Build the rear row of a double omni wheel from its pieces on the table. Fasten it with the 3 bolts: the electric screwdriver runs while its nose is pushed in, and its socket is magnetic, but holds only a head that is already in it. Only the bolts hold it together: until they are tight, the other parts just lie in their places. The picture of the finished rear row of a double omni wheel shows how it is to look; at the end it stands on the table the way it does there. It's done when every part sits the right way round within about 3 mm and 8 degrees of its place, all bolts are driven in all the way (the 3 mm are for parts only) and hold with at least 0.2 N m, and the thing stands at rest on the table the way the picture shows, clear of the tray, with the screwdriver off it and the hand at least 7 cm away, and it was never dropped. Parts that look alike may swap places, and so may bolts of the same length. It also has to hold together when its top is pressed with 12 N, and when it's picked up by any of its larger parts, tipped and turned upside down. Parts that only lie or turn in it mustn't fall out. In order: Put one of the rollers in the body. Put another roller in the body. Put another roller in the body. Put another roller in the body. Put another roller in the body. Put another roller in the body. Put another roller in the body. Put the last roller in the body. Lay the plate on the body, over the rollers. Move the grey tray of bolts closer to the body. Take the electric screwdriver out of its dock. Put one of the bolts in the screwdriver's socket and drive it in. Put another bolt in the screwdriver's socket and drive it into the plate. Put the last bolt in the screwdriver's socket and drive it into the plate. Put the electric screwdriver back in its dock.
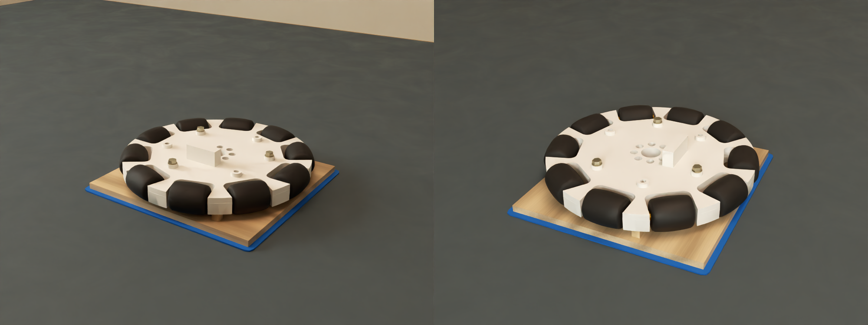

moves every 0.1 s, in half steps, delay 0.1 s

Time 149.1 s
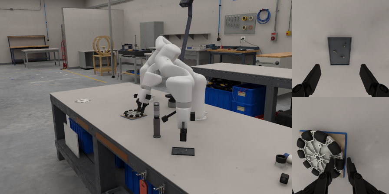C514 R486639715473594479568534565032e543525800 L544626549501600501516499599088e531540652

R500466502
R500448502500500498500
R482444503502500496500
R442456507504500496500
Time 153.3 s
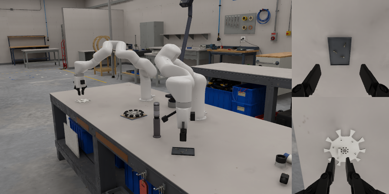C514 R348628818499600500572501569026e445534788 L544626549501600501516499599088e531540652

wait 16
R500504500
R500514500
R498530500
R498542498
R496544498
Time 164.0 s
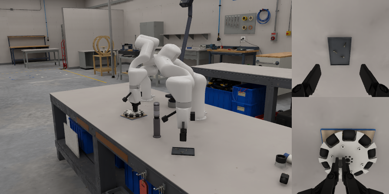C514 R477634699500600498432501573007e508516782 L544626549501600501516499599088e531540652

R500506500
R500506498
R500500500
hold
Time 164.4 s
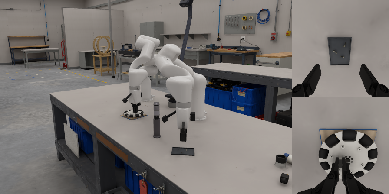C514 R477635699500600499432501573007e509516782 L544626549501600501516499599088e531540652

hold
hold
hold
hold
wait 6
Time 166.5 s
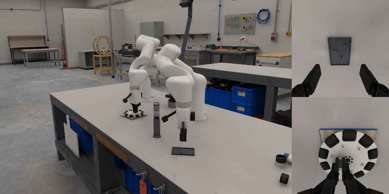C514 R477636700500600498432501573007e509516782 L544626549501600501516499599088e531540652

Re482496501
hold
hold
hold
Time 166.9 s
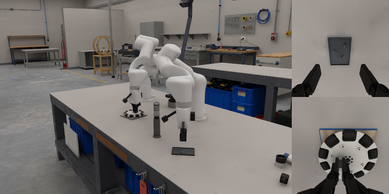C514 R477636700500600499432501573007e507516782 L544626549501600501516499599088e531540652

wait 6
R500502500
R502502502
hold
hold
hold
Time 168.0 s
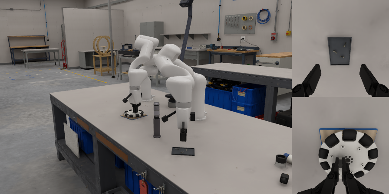C514 R477636700500600498432501573007e507516782 L544626549501600501516499599088e531540652

R500502500
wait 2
Re486498501
hold
R500502500
hold
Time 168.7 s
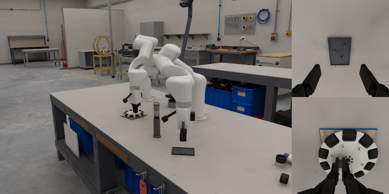C514 R477636700500600499432501573007e505515782 L544626549501600501516499599088e531540652

hold
hold
hold
hold
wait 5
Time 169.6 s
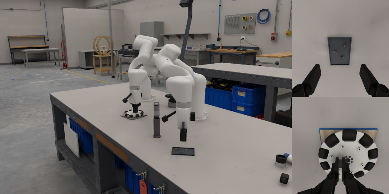C514 R477636700500600499432501573007e505515782 L544626549501600501516499599088e531540652

hold
hold
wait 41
R500502500500498500515
R500502500500498500511 L500508500
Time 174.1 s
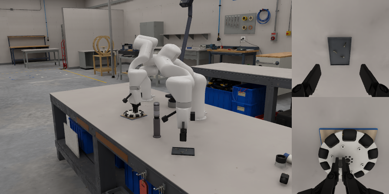C514 R477636700500600499432501573007e505515782 L544626549501600501516499599088e531540652

L498518502
R500492500 L498538502
R498478500500500500506 L498554500
R498460496498504500500 L502558498500498500500
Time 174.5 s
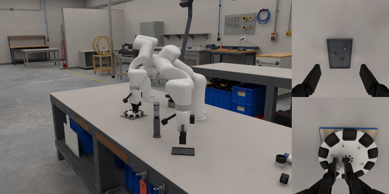C514 R477635700500600499431501573018e505515782 L544632549501600501516499599088e530541651

R500446498500508500503 L498548498e491526489
R479442511500516500500 L498538496
R450454525500524500500 L500534500
R424474542502528500500 L504522498
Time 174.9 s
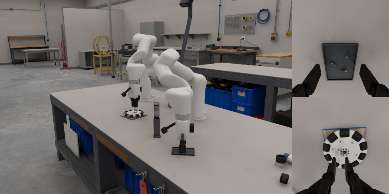C514 R474624701500600498438501578021e502512789 L544642549501600501515499599088e529546648

R417490545502526500503 L498516500500500500460
R409498555502526500500 L496508500500500500460
R411498557500522500500 L502502498500500500460
R415494559500522500500 L502500500
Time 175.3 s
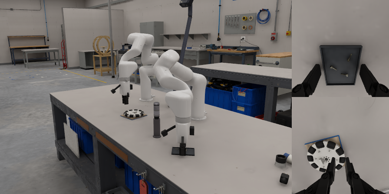C514 R456622712500600499454501589024e496509795 L544645549501600501515499599087e528548647

R414494565500522500503 L500500500500500500460
R420494566500524500500 L498500498498500500490
R422496572502528500500 L498500498498500500490
R420494574500528500500 L498500498498500500490
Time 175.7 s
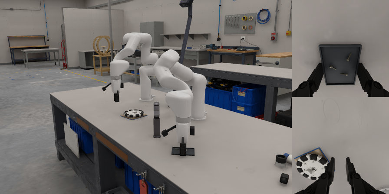C514 R438620726499600499471501596027e491507801 L544645549501600501515499599078e529548647

R420492572500528500504
R422492570500526500500
R422494574502526500500
R421494580502526500500
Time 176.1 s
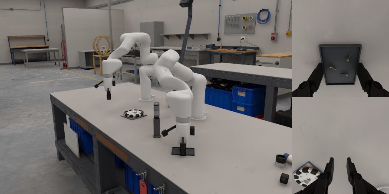C514 R421619742499600499491501600031e487506807 L544645549501600501515499599078e529548647

R427494578500526500504
R434494576500526500500
R437496583500528500500
R441496587500526500500
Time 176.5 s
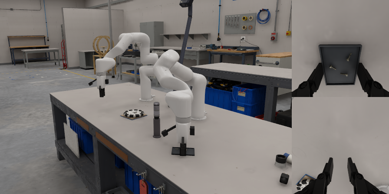C514 R406618759500600499511501599035e485506809 L544645549501600501515499599078e528548647

R445498591500526500503e496500498
R451496593502524500500
R459496596502524500500
R465496594500524502500
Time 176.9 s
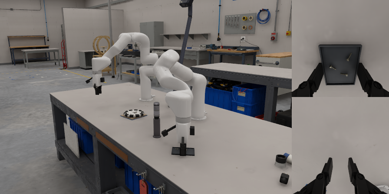C514 R395617779500600500529500596038e483507809 L544645549501600501515499599078e528548648

R475498589500522502500
R484500565500516500500
R492500542500510500505
R495498520502506500500
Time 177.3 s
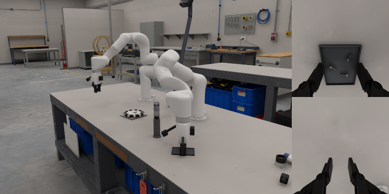C514 R390617795499600499543501590038e482506814 L544645549501600501515499599078e528548647

hold
R500500498500500500497
R500500502500500500500
hold
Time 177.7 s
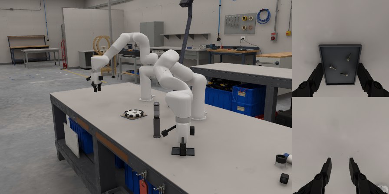C514 R390617797499600500545501589043e482506814 L544645549501600501515499599078e528548647

hold
hold
hold
hold
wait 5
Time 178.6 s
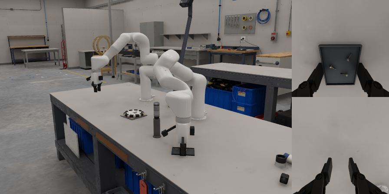C514 R390617797499600500544501590040e482506814 L544645549501600501515499599078e528548647

hold
hold
hold
hold
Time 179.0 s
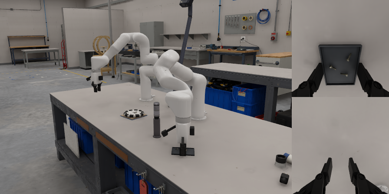C514 R390617797499600500544501590040e482506814 L544645549501600501515499599078e528548647

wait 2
L498498500
L498492500
L500482500
L500466500
L502446496
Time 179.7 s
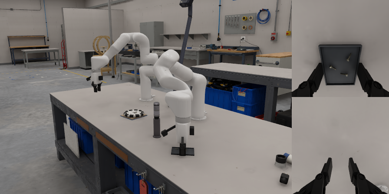C514 R390617797499600500544500590040e482506814 L544645550501600501515499599078e528547648

L500428498e507476514
L490430501
L464442502
L440460505
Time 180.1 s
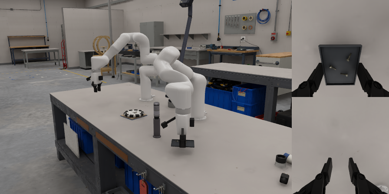C514 R390617797499600500544501590040e482506814 L543632549501600500515500599078e530542651

L420476503
L412486505e487512511
L413496513
L413494521
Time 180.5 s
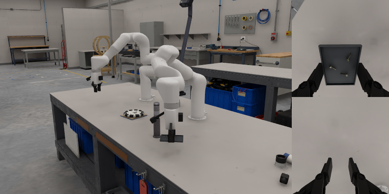C514 R390617797499600500544500590040e482506814 L528628550501600501515499599078e528543654

L418492533
L425494548e484500539
L427494558
L432492560
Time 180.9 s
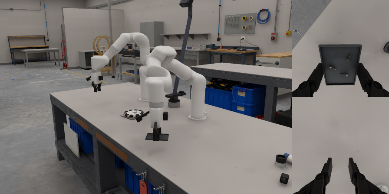C514 R390617797499600500544500590040e482506814 L510628558501600501515499599078e525544661

L438492565
L438494569502500500500e493496552
L440494571
L446494571
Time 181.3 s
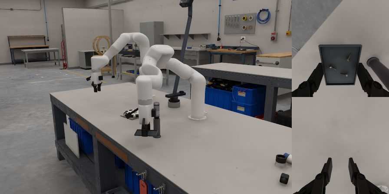C514 R390617797499600500544500590040e482506814 L496627572501600501515499599078e523542672

L452494571
L454496573e503496554
L452496577
L452494577
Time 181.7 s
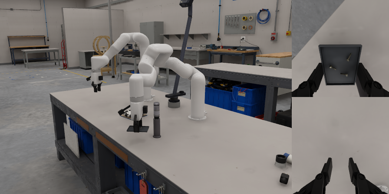C514 R390617797499600500544501590040e482506814 L485627588501600501515499599078e523540683

L454492577
L453494581e509498553
L453494581
L458496578
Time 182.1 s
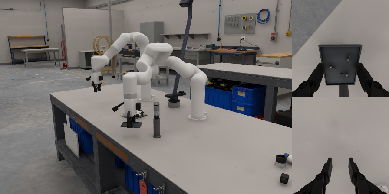C514 R390617797499600500544501590040e482506814 L475627605501600501515499599078e525539694

L460494576
L459496582e514502543
L461496584
L467496580
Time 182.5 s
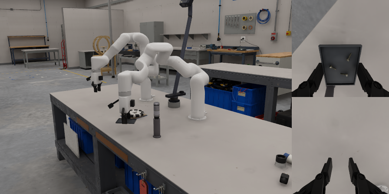C514 R390617797499600500544500590040e482506814 L466627623501600501515499599078e528539704

L469492580
L469494584e520502539
L469494586
L469494584
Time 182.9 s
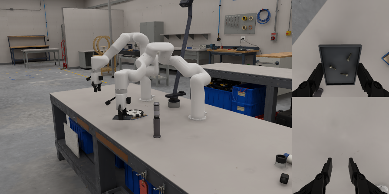C514 R390617797499600500544500590040e482506814 L459627640501600501515499599078e532539712

L467492580
L469494584e514508531
L471494588
L475496587
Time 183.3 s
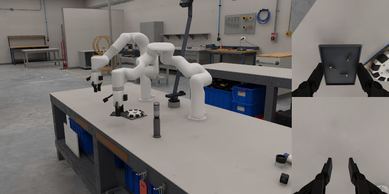C514 R390617797499600500544500590040e482506814 L452627659501600501515499599078e536540719

L475492583
L475494587e515510525
L473494591
L473496589
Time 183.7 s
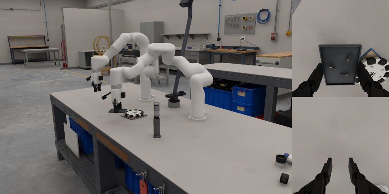C514 R390617797499600500544500590040e482506814 L447627677501600501515499599078e539542725

L471494586
L473496587
L473496587e503520516
L473494585
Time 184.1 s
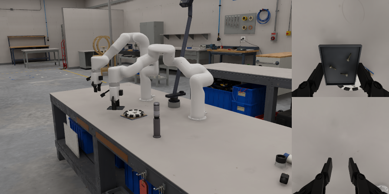C514 R390617797499600500544500590040e482506814 L442627696501600501515499599078e540544728

L471496585
L471494581
L477502579
L480506577
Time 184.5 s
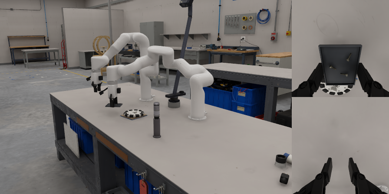C514 R390617797499600500544500590040e482506814 L436628715501600501515499599078e539549730

L485514561e492528508
L488524539
L493536518
L498540508
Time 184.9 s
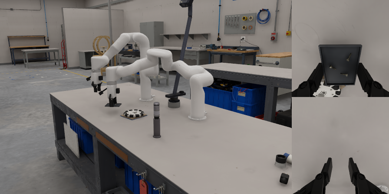C514 R390617797499600500544501590040e482506814 L433632728501600501515499599078e537555731

L502538502
L500526500
L500516498
L498508498
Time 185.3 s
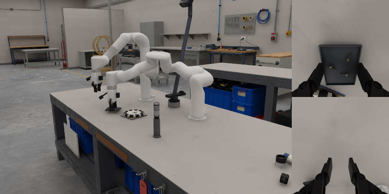C514 R390617797499600500544501590040e482506814 L432641729501600501515499599078e536558732

L498506500
L500508502
L500506500
L500504498
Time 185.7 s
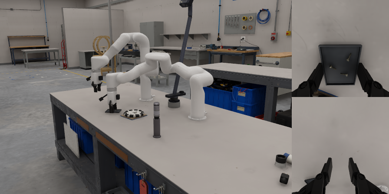C514 R390617797499600500544501590040e482506814 L432644729501600501515499599078e536559732

hold
hold
hold
hold
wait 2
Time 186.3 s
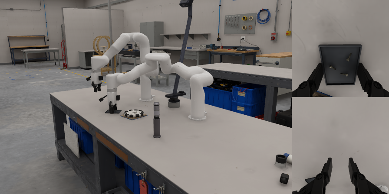C514 R390617797499600500544501590040e482506814 L432645729501600501515499599078e536560732

hold
hold
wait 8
R502500494500498500503 L500502502500500500514
R511502485500496500500 L500502500500500500510
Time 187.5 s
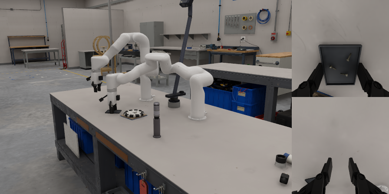C514 R390617797499600500544501590040e482506814 L432645729501600501515499599078e536560732

R524504465500492500495 L500496500
R537506446500488500500 L502484500
R548508427500484500488e502500542 L500466500
R557510419500480500500 L498446500
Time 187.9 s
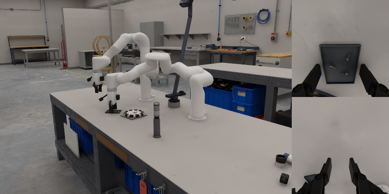C514 R394617790499600499539501592042e483506820 L432643729501600501515499599088e536559732

R561510415500480500495 L507438482500500500497e512472499
R563510411500480500500 L523438451
R565512410500480500496 L536448424
R561512413500480500500 L539462412e526458497
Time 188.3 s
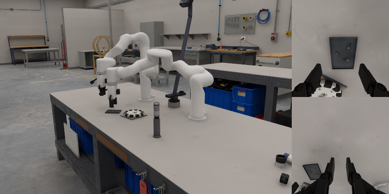C514 R407619772499600500525501597028e483506824 L434631724500600501515499599085e539552731

R561510413500480500497 L543472412500500498497
R563508411500478500500 L543472408
R563508413500480500497 L540466402e515468489
R563508413498480500500 L540468402
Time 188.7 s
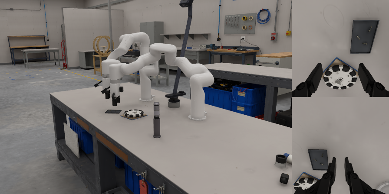C514 R420622752499600500510500600020e485506816 L443623705500600502515498599082e544542730

R559506415498480500497 L538468402498500498496
R552508423500482500500 L534466404e503474480
R544508436498486500500 L535466408
R532508458498490500500 L536458404500500500500e501474476
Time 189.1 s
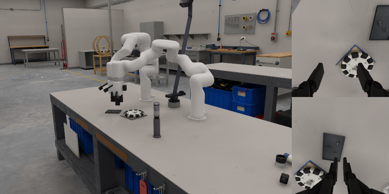C514 R433623734499600500496500600013e488507805 L451616684501600501515499599078e546536726

R511502481500496500500 L536456402500500500496
L533458408
L536458404e496480470
R500500502 L541460408
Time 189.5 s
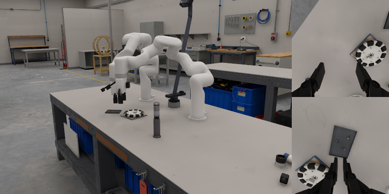C514 R437624728499600500491500600013e490507801 L458607663500600501515499599074e546530720

R500500500 L547460411500500500496
L553456409e504478470
L559460421
L566460432
